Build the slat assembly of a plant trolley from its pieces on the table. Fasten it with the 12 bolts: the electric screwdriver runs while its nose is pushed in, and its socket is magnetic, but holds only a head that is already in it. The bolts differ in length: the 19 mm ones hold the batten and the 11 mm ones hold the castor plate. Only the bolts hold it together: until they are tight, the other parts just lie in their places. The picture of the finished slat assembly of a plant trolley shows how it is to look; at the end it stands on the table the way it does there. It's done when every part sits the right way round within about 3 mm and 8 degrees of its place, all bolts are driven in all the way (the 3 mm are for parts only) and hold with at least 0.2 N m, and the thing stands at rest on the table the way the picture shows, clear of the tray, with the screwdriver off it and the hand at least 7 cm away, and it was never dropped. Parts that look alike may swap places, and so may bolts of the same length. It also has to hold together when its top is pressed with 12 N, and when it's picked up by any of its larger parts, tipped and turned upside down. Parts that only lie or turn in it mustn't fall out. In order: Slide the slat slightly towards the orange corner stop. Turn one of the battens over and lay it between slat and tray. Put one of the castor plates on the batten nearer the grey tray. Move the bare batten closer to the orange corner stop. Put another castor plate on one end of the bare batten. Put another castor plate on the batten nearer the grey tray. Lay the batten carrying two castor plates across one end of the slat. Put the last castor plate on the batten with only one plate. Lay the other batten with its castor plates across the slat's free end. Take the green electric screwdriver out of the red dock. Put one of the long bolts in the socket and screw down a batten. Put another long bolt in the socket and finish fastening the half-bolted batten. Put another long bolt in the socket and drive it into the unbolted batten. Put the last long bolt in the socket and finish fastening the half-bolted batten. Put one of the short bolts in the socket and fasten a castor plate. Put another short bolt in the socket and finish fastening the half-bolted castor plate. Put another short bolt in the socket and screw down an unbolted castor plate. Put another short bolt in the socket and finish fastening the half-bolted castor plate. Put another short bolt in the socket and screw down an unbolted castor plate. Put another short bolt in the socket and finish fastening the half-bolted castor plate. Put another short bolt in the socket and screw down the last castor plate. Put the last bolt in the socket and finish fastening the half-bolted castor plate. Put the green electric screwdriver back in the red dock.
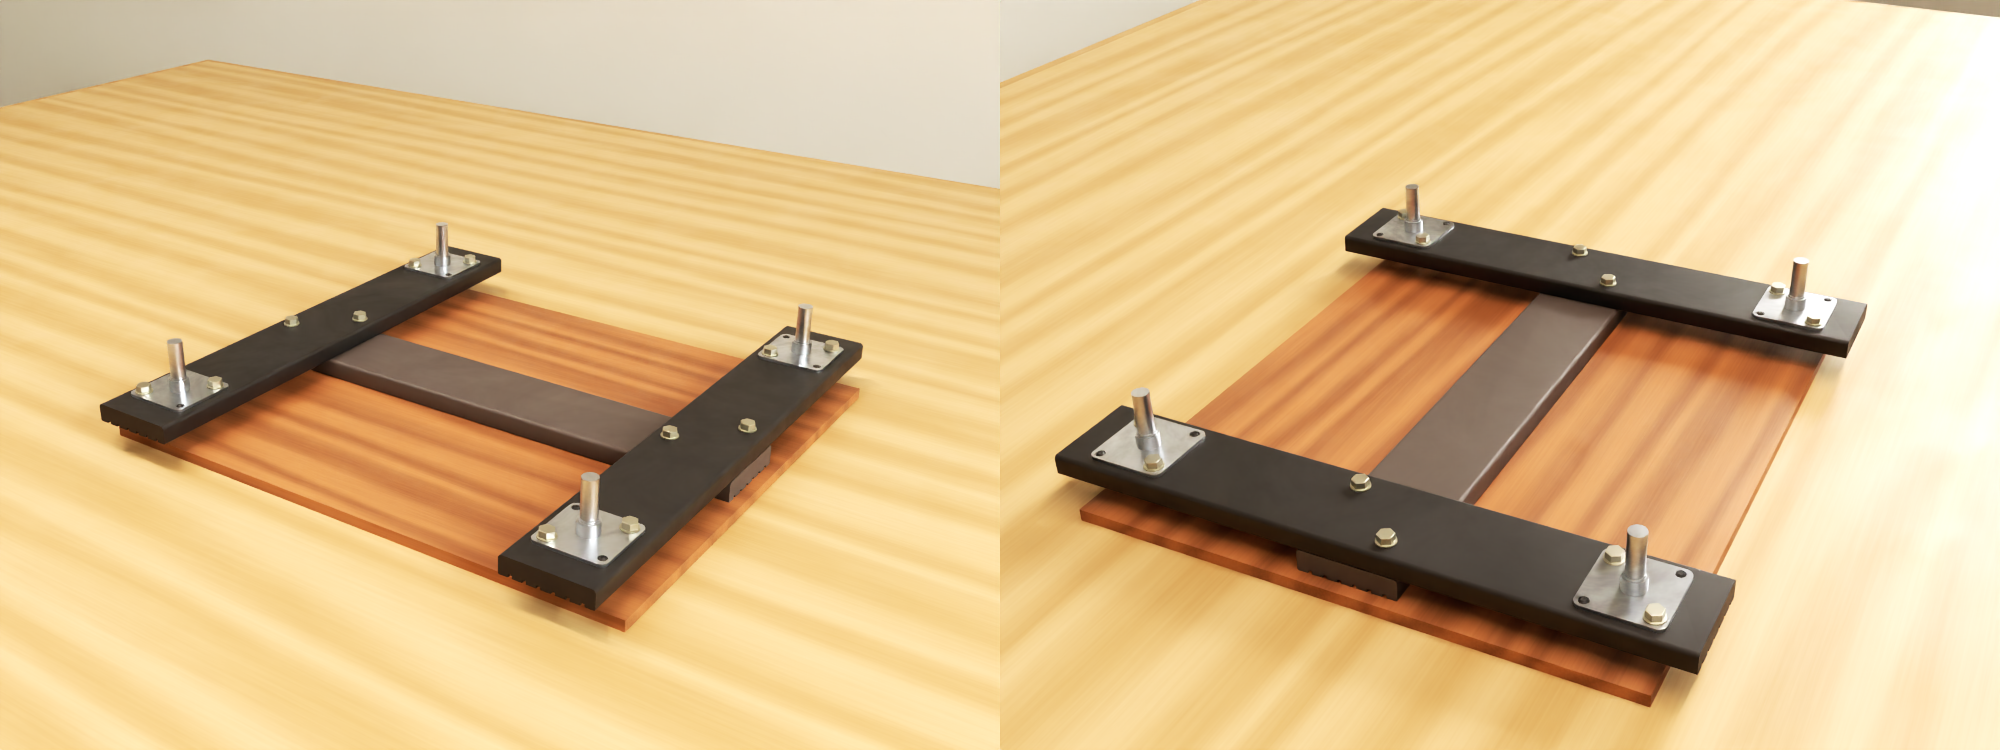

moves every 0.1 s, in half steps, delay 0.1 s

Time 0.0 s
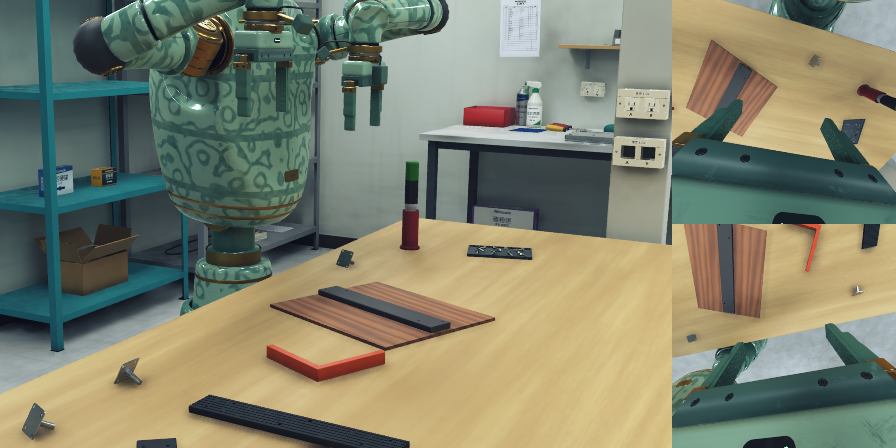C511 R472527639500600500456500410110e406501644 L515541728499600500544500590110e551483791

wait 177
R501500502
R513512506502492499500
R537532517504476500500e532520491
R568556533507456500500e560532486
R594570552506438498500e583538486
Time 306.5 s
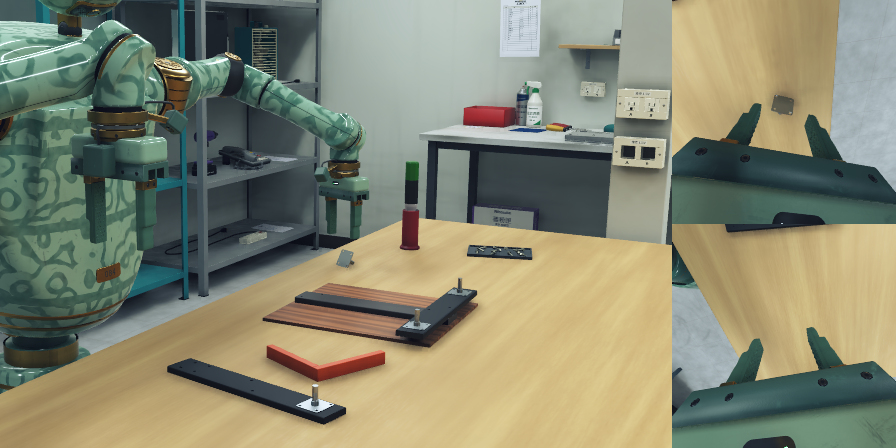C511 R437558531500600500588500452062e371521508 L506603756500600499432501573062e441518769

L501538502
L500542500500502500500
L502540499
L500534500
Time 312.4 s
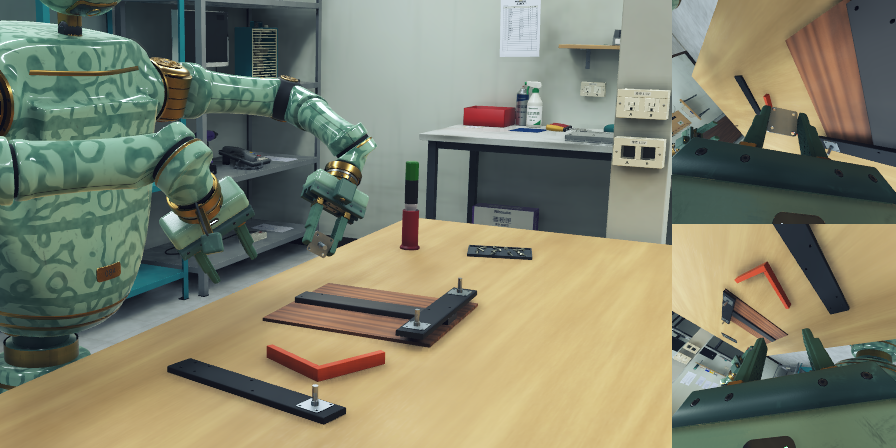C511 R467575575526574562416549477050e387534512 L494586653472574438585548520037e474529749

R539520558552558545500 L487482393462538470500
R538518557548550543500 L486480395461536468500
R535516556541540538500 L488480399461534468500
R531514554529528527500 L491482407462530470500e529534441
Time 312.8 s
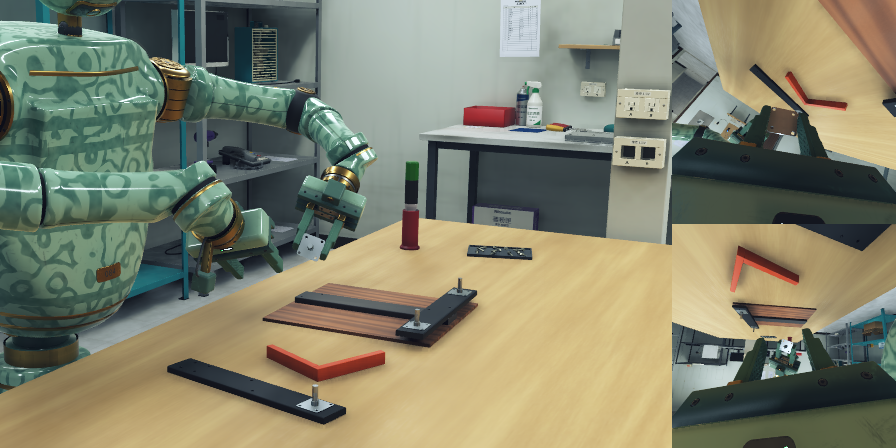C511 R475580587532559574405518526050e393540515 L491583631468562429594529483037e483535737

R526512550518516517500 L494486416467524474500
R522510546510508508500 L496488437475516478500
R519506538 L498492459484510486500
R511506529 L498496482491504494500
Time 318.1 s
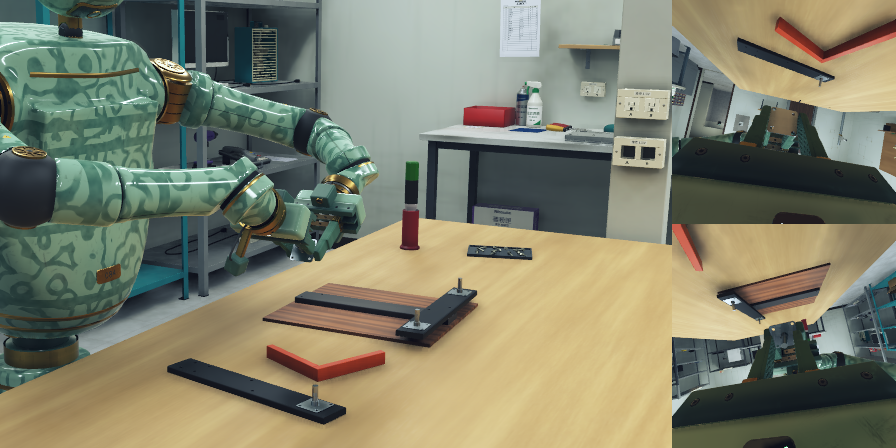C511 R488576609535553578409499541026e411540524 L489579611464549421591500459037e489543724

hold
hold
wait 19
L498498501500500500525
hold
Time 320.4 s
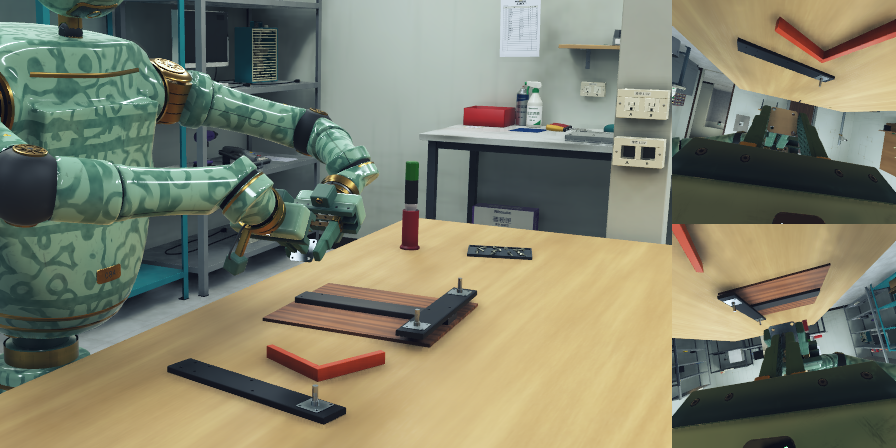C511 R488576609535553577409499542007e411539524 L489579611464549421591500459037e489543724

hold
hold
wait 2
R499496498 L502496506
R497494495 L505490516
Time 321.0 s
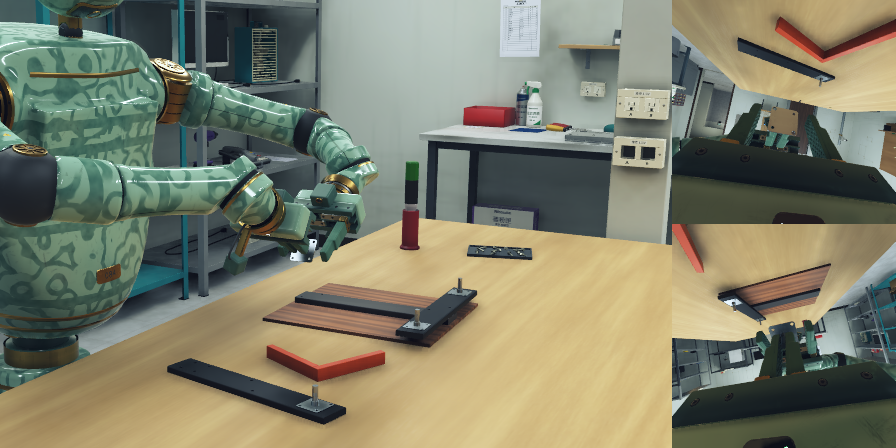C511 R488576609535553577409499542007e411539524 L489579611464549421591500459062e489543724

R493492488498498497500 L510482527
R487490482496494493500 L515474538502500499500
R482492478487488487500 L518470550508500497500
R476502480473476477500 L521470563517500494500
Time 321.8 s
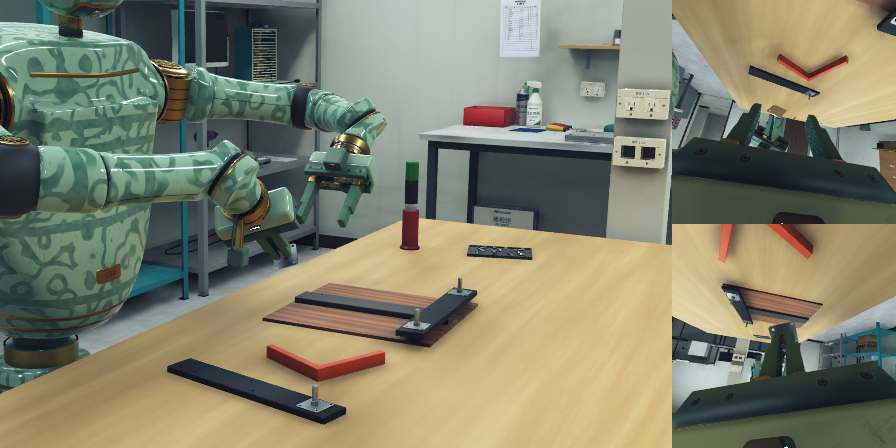C511 R481578603530567568407535507007e407536521 L496569633471570435591500459062e485531736

R467532492447434458500 L530468604561500473500
R469530491448430462500 L530466608563500472500
R468528490450426465500 L528466605561500473500
R466528491451424467500e518482510 L525468596556500477500
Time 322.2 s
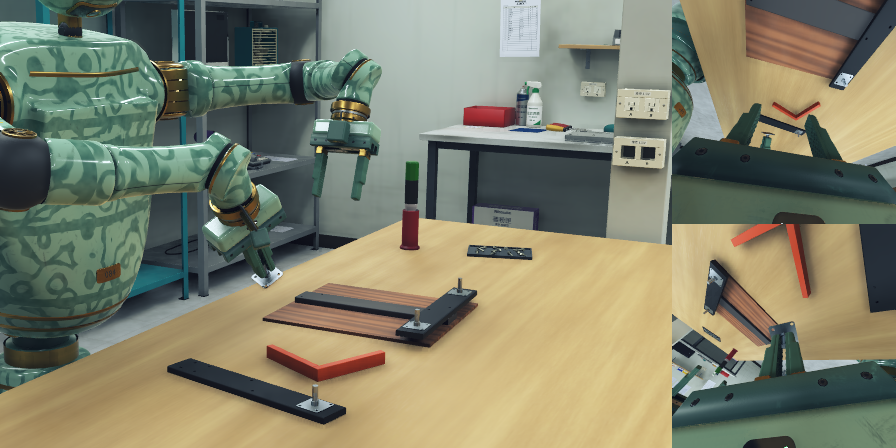C511 R474584601523582553432552448007e409534522 L502563655487595470591500459062e483519739

R466528491454422472500 L520476577545502481500
R468526490455420477500 L514482553532502487500
R469528491458418482500 L509490532521500492500
R469528491460414485500
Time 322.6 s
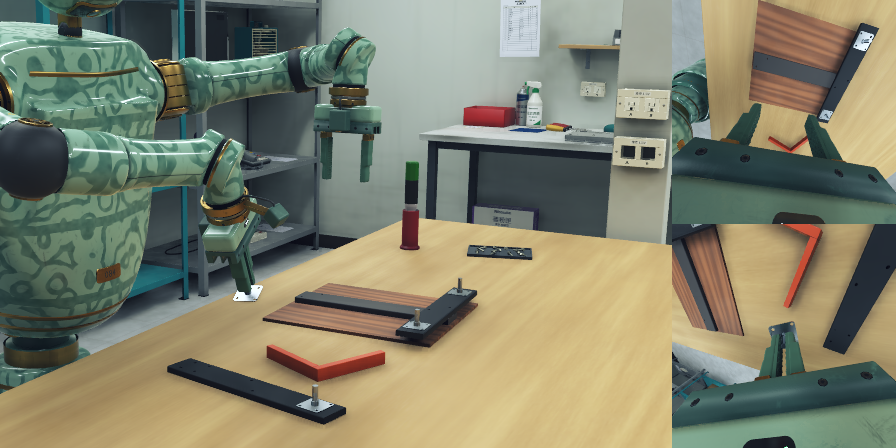C511 R468590599515593534484537408007e413532524 L506558669499600497591500459062e483513739

R468528490461414491500 L500498504
R465528489464414495500
R466526488466416498500
R470524490471422502500
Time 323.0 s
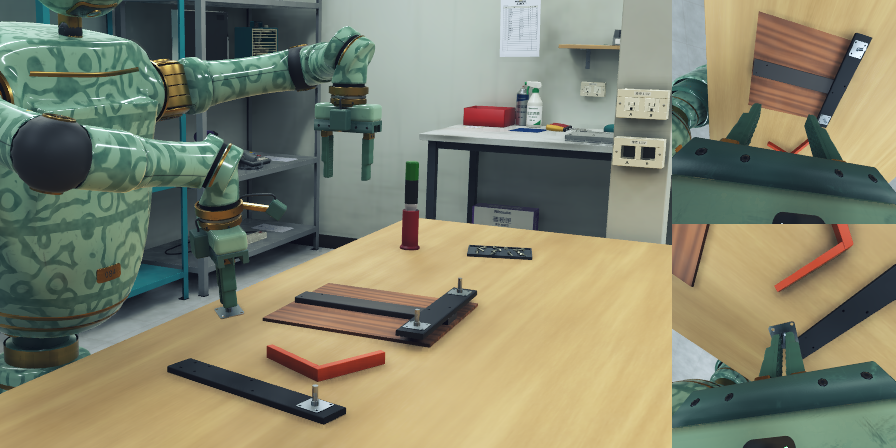C511 R461596597506599515545511411007e418530529 L506558670500600500591500459062e483512738

R477522493476436503500
R485516495485456502500
R491510496492474503500
R494504499
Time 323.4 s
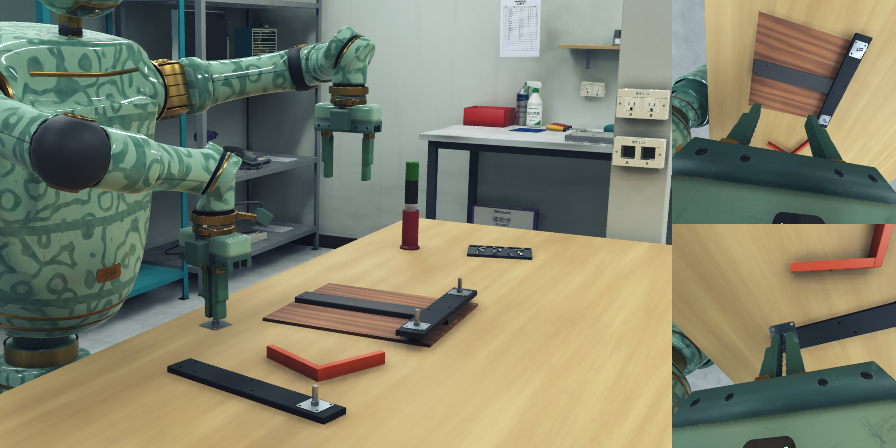C511 R457601596501600501577500436007e422531533 L506558670500600500591500459062e483512738

R498500501498498501500
R498498501
hold
hold
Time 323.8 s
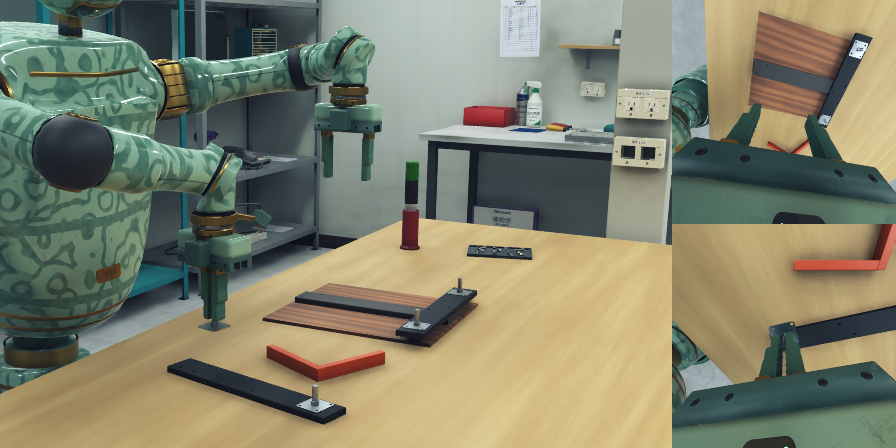C511 R456601596500600500578500438007e423530533 L506558670500600500591500459062e483512738

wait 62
R499500498
R495504496
R489512490
R484522482
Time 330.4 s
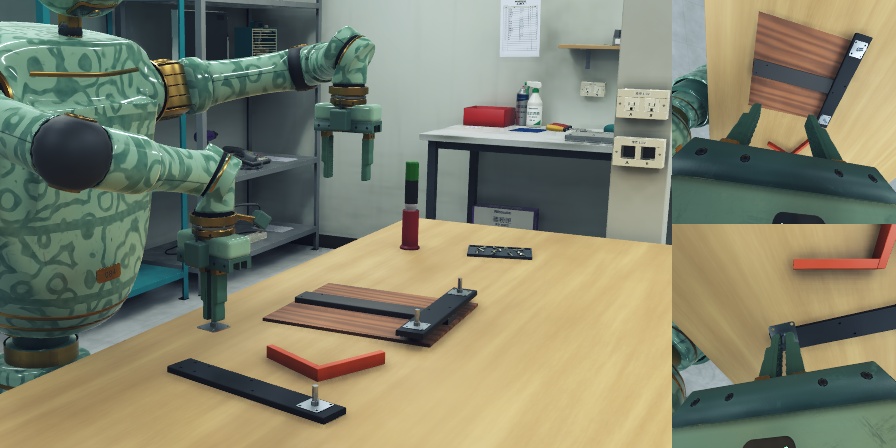C511 R456601595500600500578500438007e422531533 L506558670500600500591500459062e483512738

R479532473
R476536470
R479534473
R484530482
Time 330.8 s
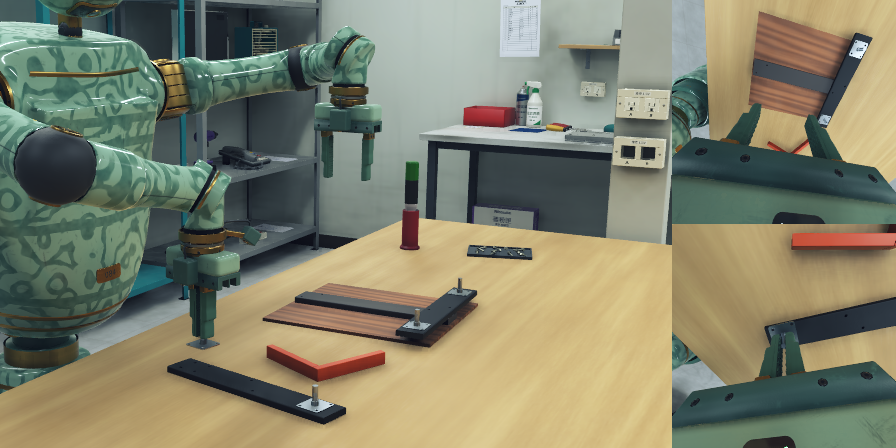C511 R452607590500600500578500438007e418535529 L506558670500600500591500459062e483512738

R490524488
R494514494
R498506497
R500502500
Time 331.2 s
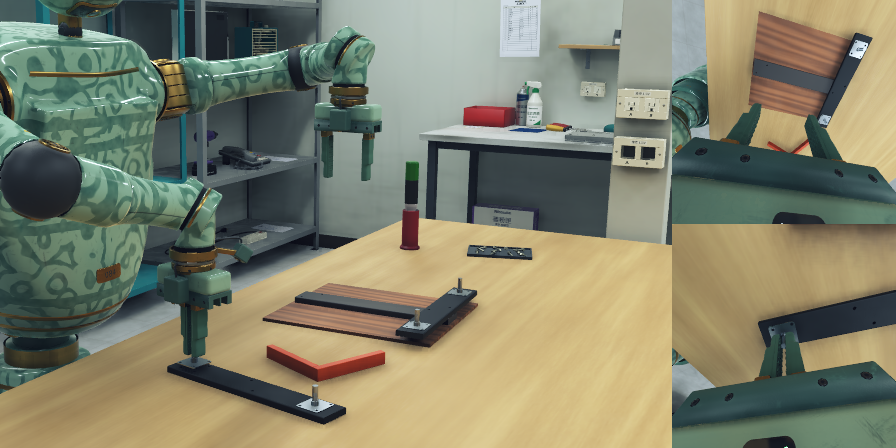C511 R450612588500600500578500438007e415538527 L506558670500600500591500459062e483512738

hold
hold
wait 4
R498500501501500497500
R499502503
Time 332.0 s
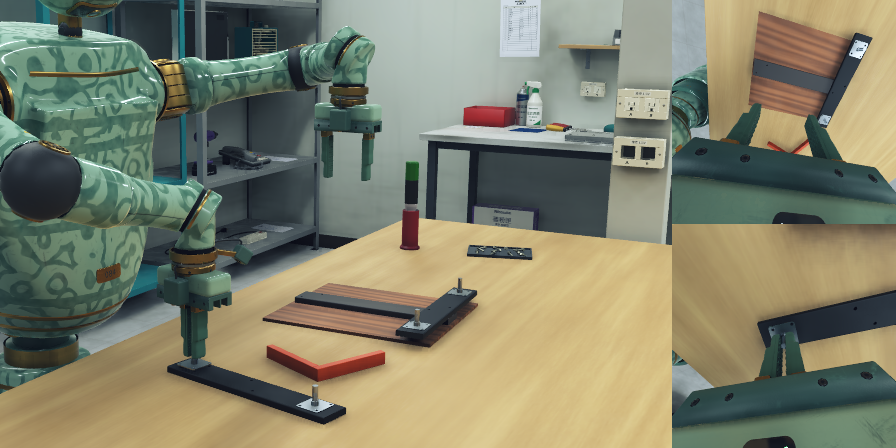C511 R450613587500600500578500438007e415538527 L506558670500600500591500459062e483512738

R501504502
R501504502
hold
R498502501
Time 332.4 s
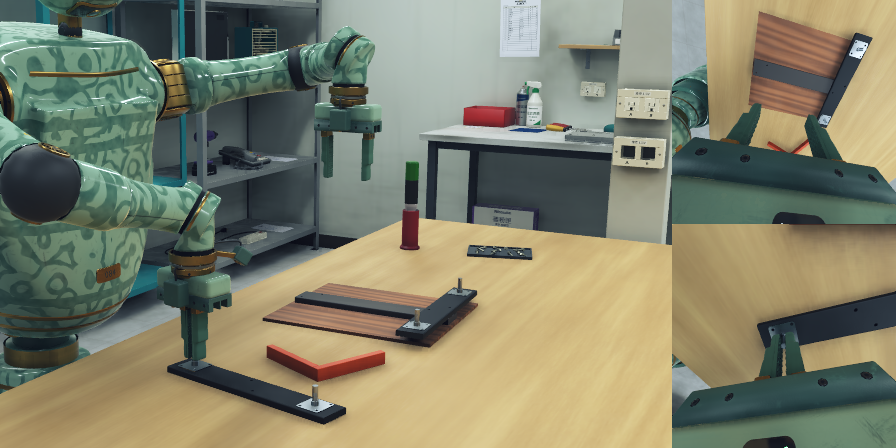C511 R450614588501600500578500438007e414539527 L506558670500600500591500459062e483512738

hold
R501502502
R501504502
R500498500
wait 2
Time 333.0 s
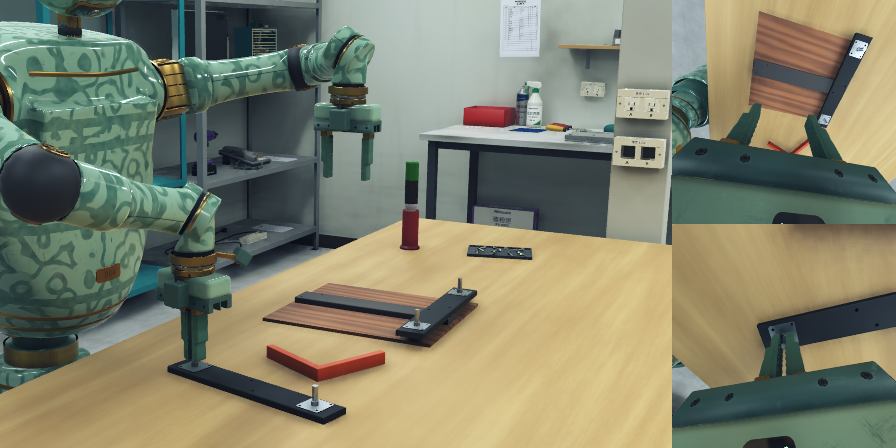C511 R450614588501600500578500438007e414539527 L506558670500600500591500459062e483512738

R498500501
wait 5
R501500502
R503500501
R503500501501502502500
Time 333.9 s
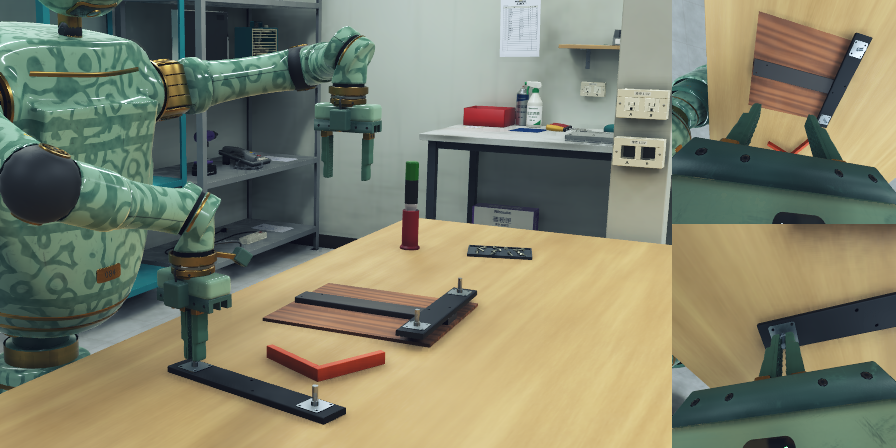C511 R450614588501600500578499438007e414539527 L506558670500600500591500459062e483512738

R501500502
R499500503500500500500
R499502503
hold
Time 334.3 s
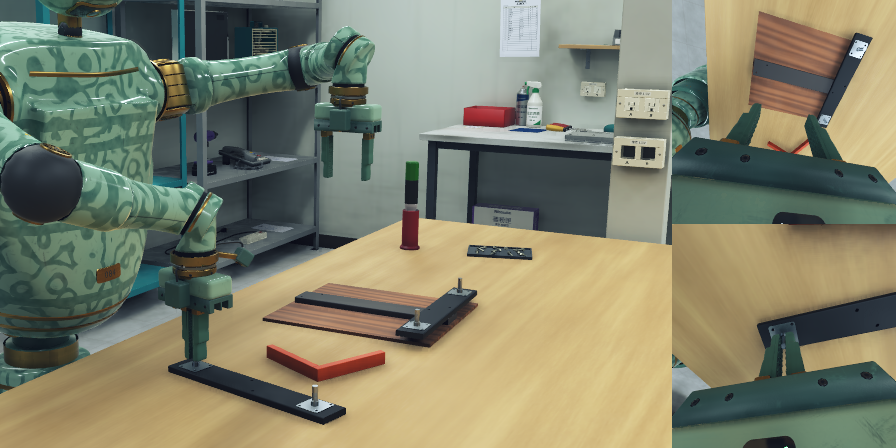C511 R451614588500600500578500437007e415539528 L506558670500600500591500459062e483512738

R498502501
R497502499500500500500
hold
R499502498
hold
hold
R500504500
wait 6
R499504498500500500537
hold
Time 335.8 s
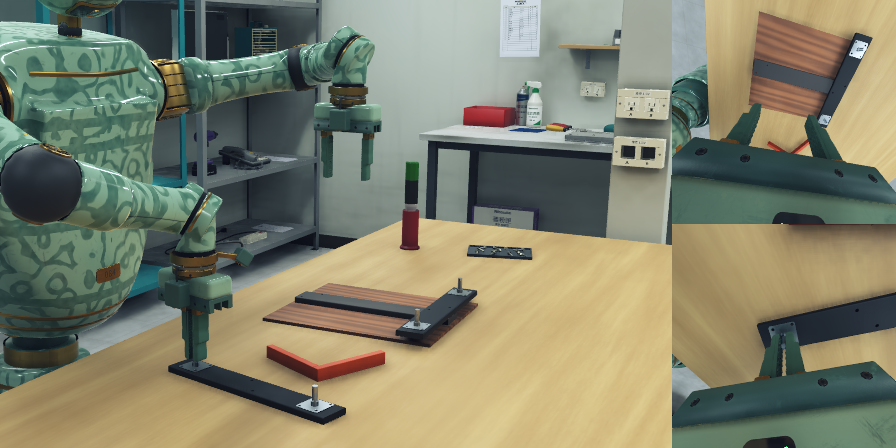C511 R451614588500600500578500437007e415539528 L506558670500600500591500459062e483512738

hold
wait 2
R498498501
hold
R499492503
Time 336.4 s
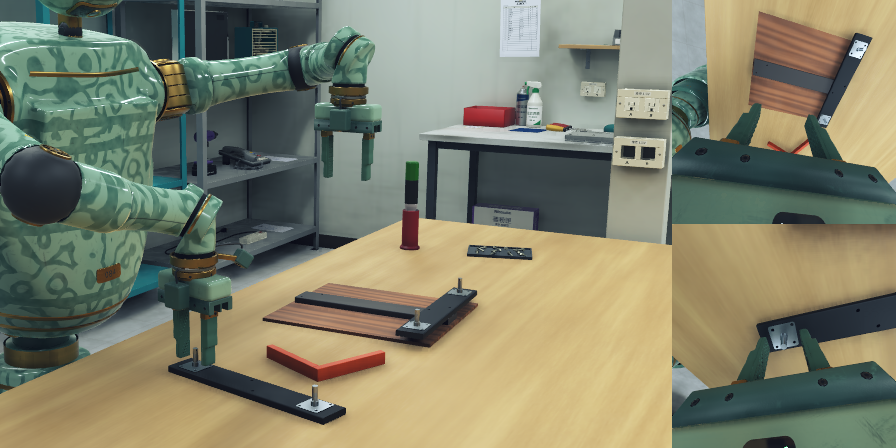C511 R450615588500600500578500437044e415540528 L506558670500600500591500459062e483512738

R499484503
R504476507
R510470512
R514470519
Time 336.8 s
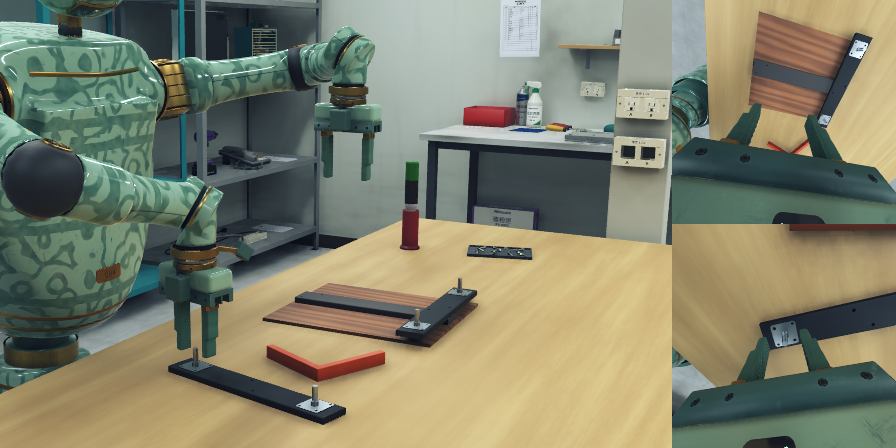C511 R451611589500600501578500437044e415538528 L506558670500600500591500459062e483512738

R516472521
R512480519
R510486515
R505492508
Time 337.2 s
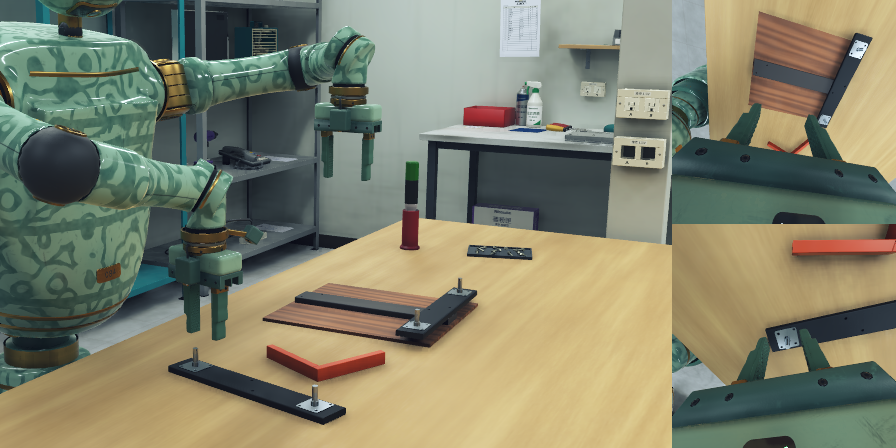C511 R454606593500600500578500437044e419534530 L506558670500600500591500459062e483512738

hold
hold
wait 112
R500496500500498500536
R502490499500496500500
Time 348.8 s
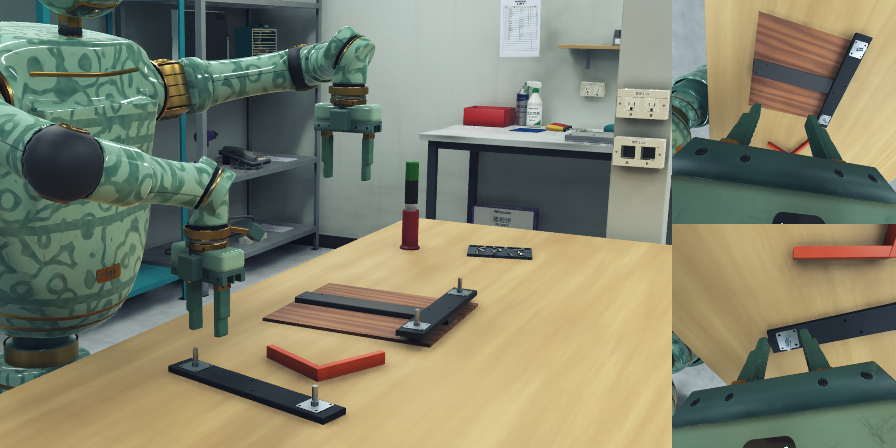C511 R455605593500600500578500437044e420534531 L506558670500600500591500459062e483512738

R507482493500486500500
R513478483500468500500
R520478471500448500500
R527484464500430500500
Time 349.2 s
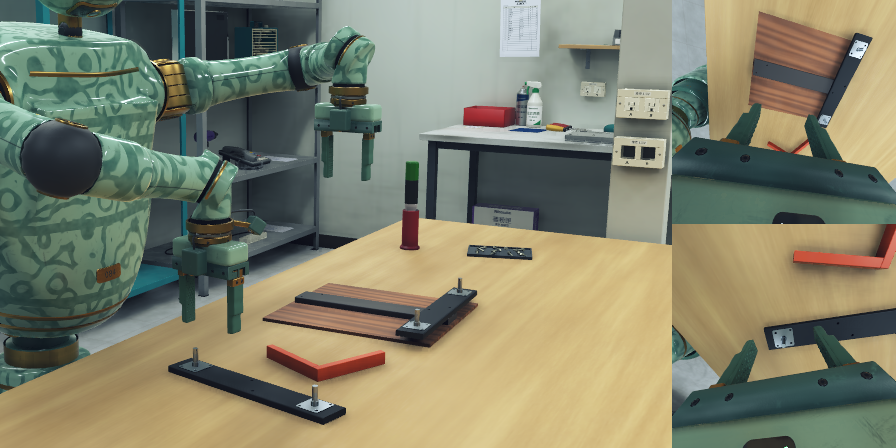C511 R456602592500600500585500447080e420532531 L506558670500600500591500459062e483512738

R534490457499416498500
R535496454499410498500
R536500452499406498500
R537502451500404500500
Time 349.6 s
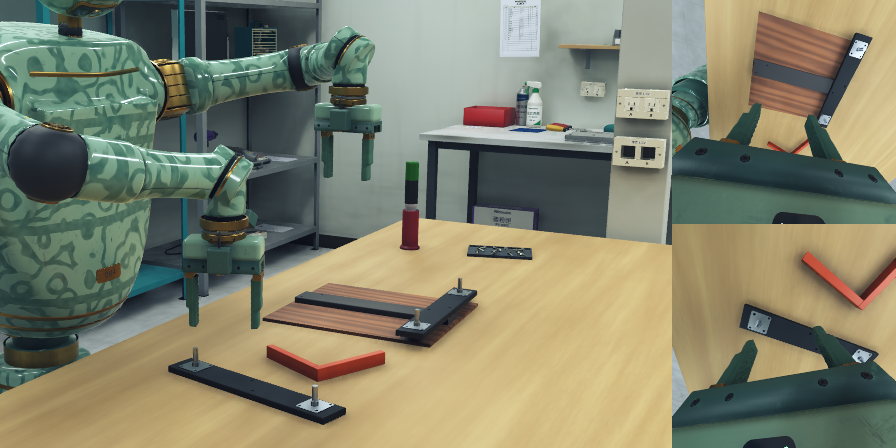C511 R462600585500600501600500492080e417534528 L506558670500600500591500459062e483512738

R536504452500410500500
R532506456499420498500
R527506464499434498500
R520508476499452498500
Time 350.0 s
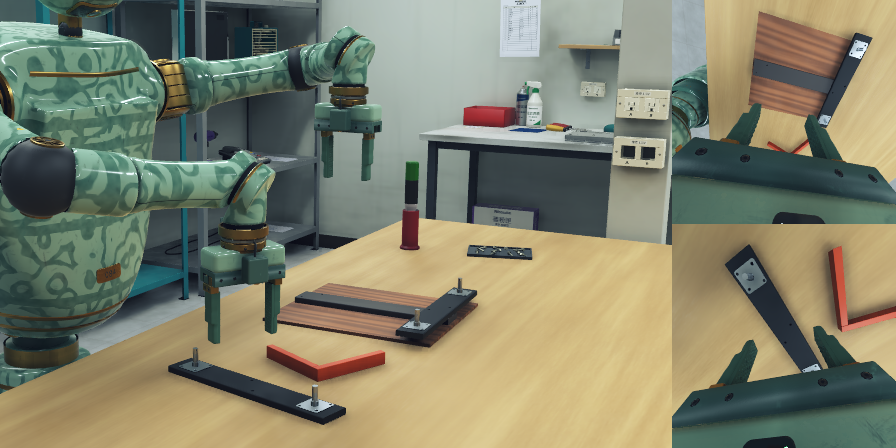C511 R470601573499600501580500560080e415538527 L506558670500600500591500459062e483512738

R510506486499472498500
R504504495499488498500
hold
hold
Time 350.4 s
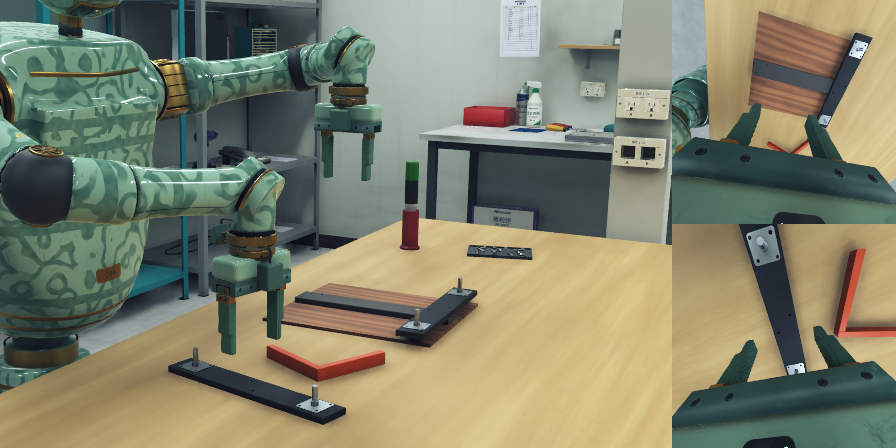C511 R473602570500600500563500577080e414540528 L506558670500600500591500459062e483512738

hold
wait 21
R500502500
R500508500
R500520500
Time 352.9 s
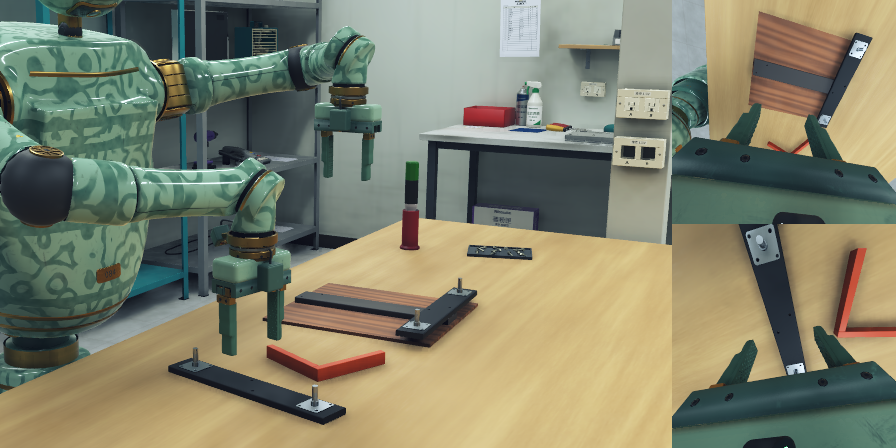C511 R473603570500600500563500577080e414540528 L506558670500600500591500459062e483512738

R498534501
R498544501
R500550500
R502548499
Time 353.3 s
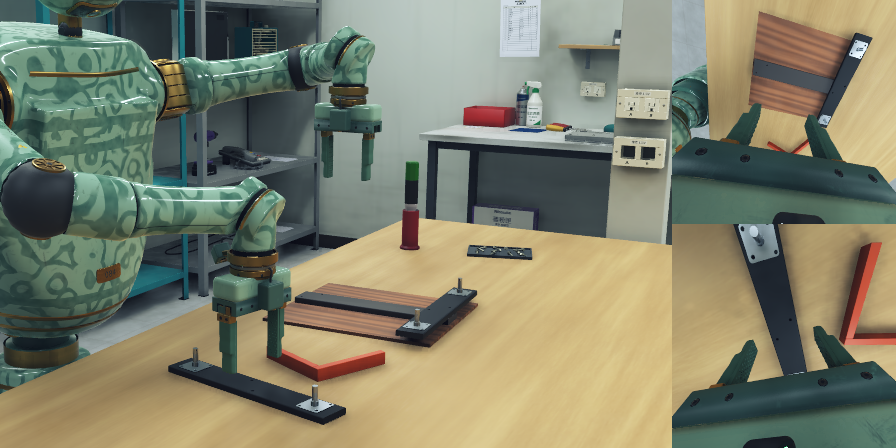C511 R473609570500600500563500577080e414544529 L506558670500600500591500459062e483512738

R500538500
R500526500
R498516501
R500506500
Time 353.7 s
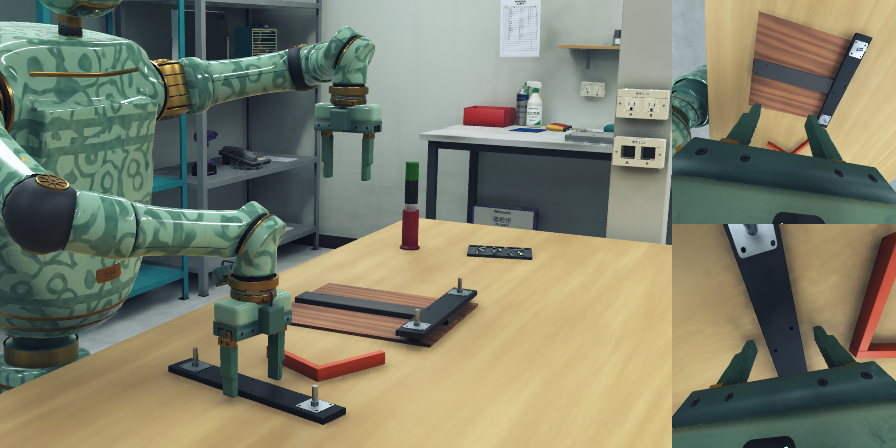C511 R473618570500600500563500577080e414549531 L506558670500600500591500459062e483512738

R500502500
hold
hold
R498498501500500500460
R498498501500500500460
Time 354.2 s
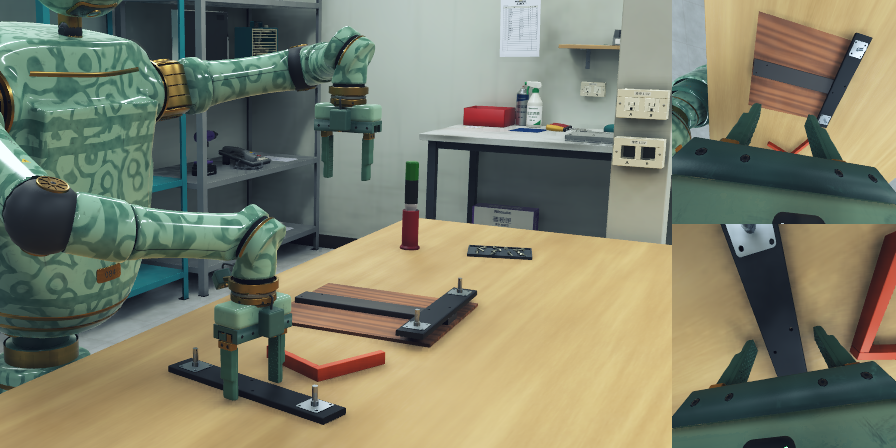C511 R473619570500600500563500577080e414550531 L506558670500600500591500459062e483512738

R499498498500500500460
R499500498500500500460
R500500500500500500490
R500500500500500500490
R500500500500500500490
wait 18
R500496500
R500492500
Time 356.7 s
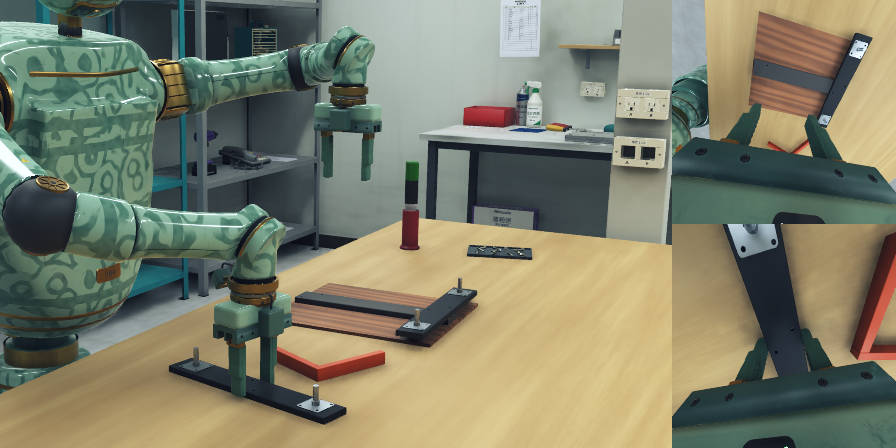C511 R473619570500600500563500577047e414550531 L506558670500600500591500459062e483512738

R500482500
R498466501
R498452501
R498440504500502500500
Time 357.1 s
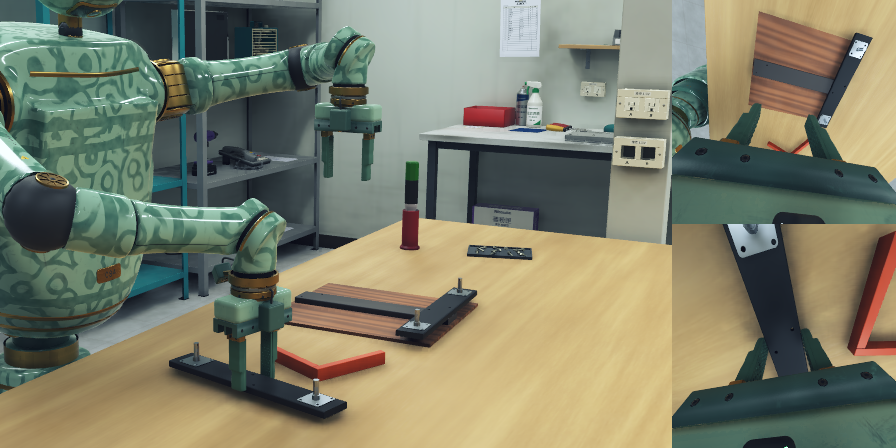C511 R473615570500600500563500577047e414548530 L506558670500600500591500459062e483512738

R496436512500508500500
R489440528500516500500
R482452547500526500500
R476466567501538502500
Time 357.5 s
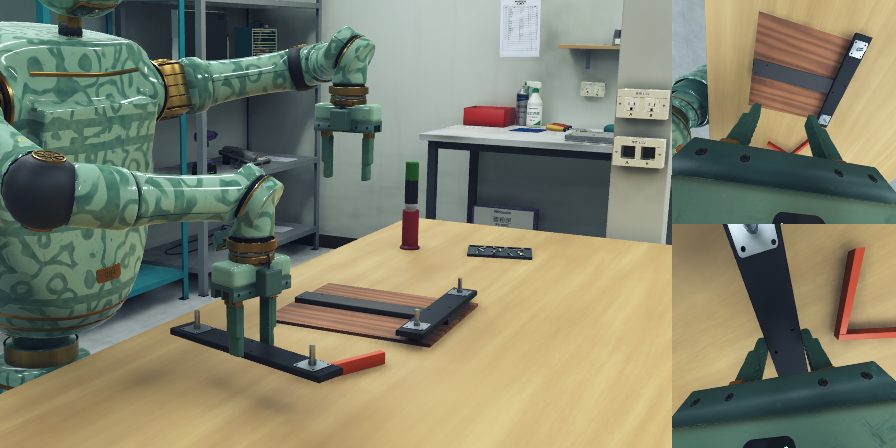C511 R472603572500600500568500573047e415541528 L506558670500600500591500459062e483512738

R471482582501546502500
R470490592501552502500
R468494596500554500500
R466494597500556500500
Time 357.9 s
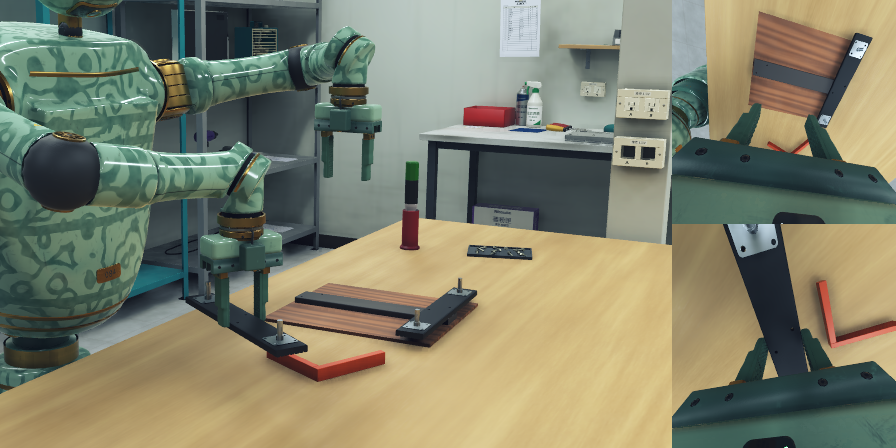C511 R468599586500600500585500553047e421536533 L506558670500600500591500459062e483512738

R465496598501556502500
R465498598501558502500
R466500597500558500500
R467500594500556500500
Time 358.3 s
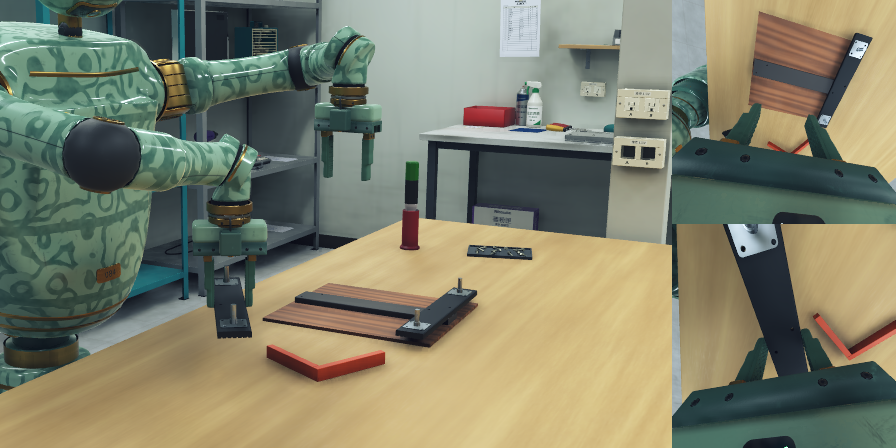C511 R460599608500600500600500509047e430532543 L506558670500600500591500459062e483512738

R468498591503554501500e534492569
R469498583503548501500
R474498568500540500500
R483498548500528500500
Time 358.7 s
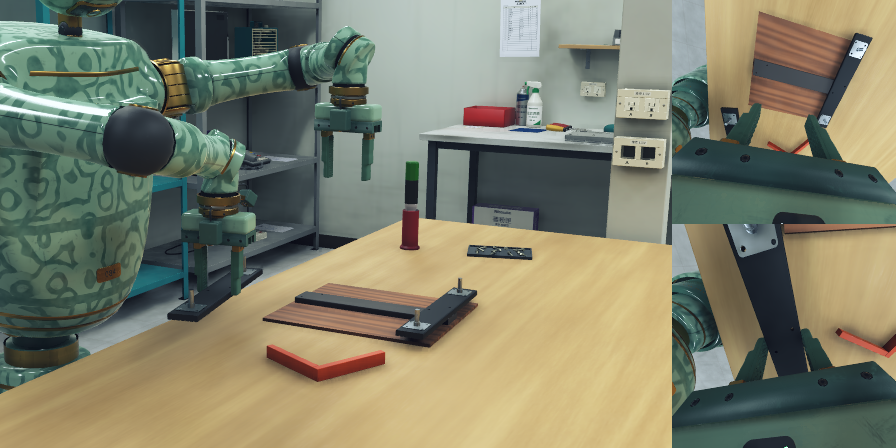C511 R454599627500600500596500471047e438529558 L506558670500600500591500459062e483512738

R492496529502516499500
R495496510
R497498502500502500500
hold
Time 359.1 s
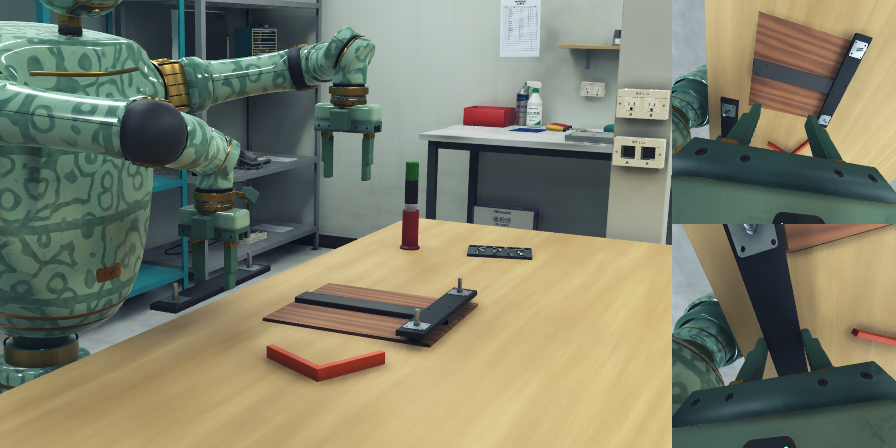C511 R452599634500600500591500458047e440528564 L506558670500600500591500459062e483512738

R500498500
hold
hold
hold
B500505500
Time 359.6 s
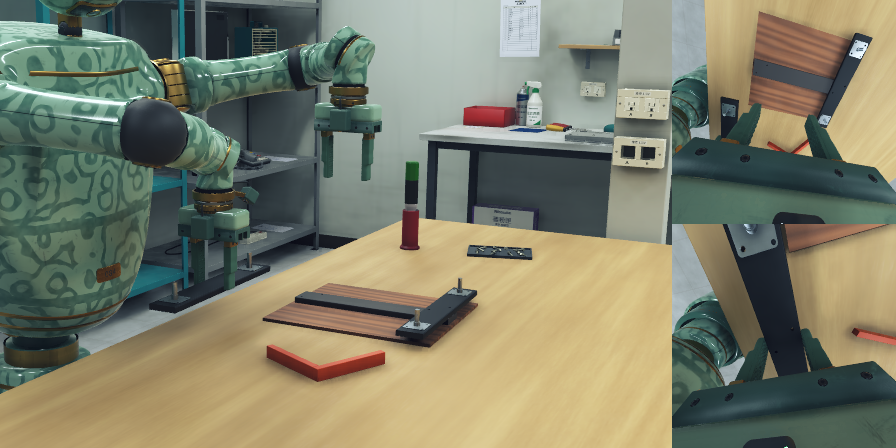C511 R452599634500600500591500457047e440528564 L506558670500600500591500459062e483512738

B500514500
B500524500
B500532500
B500540500
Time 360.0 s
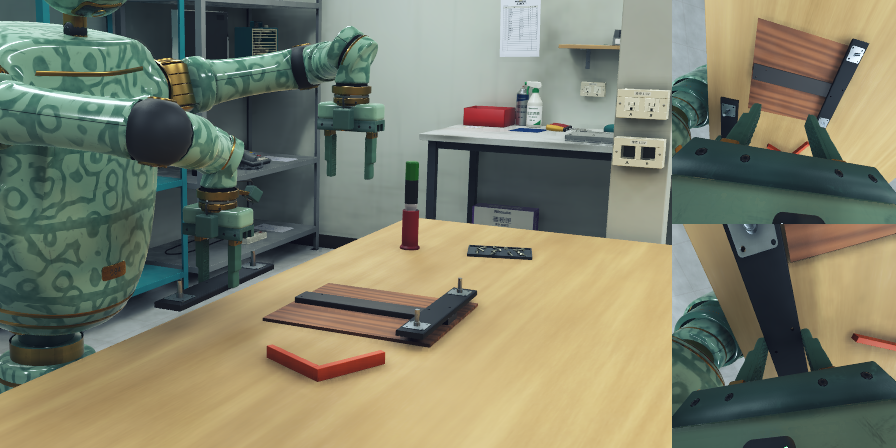C511 R454599638500600500591500458047e443528569 L508558674500600500591500459062e485512743

B500546500
B500551500
B500553500
B500554499
